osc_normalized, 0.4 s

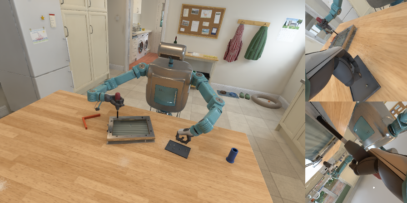R 560 -224 953, 42 91 -3, -91 42 2, 0, tips 36 62 103, 20 35 71, 6 34 70. L 608 205 795, 4 -2 -100, 26 97 -1, 0, tips 18 -39 106, 19 -52 108, 7 -44 70. Base. Camera 1406 153 1501, -86 -18 -48, -26 96 10

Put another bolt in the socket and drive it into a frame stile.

[0.015, 0.272, 0.281, 0.006, -0.006, -0.037, 1.00, 0.000, 0.000, 0.000, 0.000, 0.000, 0.000, 0.000, 0.000, 0.000, -0.065, -0.177, 0.147, -0.205, -0.264, -0.160, 1.00, 0.000, 0.000, 0.000, 0.000, 0.000, 0.000, 0.000, 0.000, 0.000, 0.000, 0.000, 0.000]
